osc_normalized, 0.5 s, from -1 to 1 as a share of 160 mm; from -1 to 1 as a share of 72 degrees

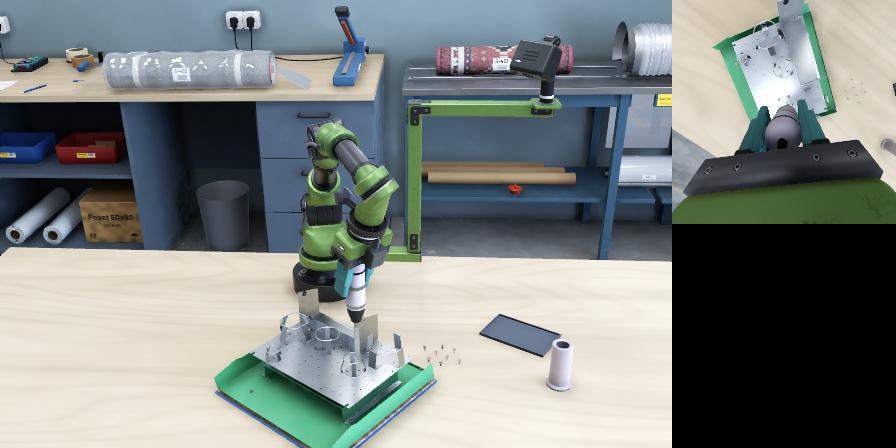R 437 114 261, -23 -23 -95, -71 70 0, 38. Camera 1553 246 907, -90 -13 -42, -12 99 -4

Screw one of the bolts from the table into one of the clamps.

[-0.012, 0.016, -0.140, 0.000, 0.000, 0.000, 0.40]
